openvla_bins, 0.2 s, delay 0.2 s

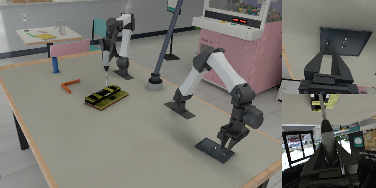R -201 -201 1478, -22 82 -53, 97 13 -19, 37. L 359 233 1079, -3 89 46, -60 -38 70, 26. Camera 723, 3 -89 -45

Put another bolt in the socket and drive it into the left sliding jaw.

128 128 128 128 128 128 92 129 131 128 126 126 126 88
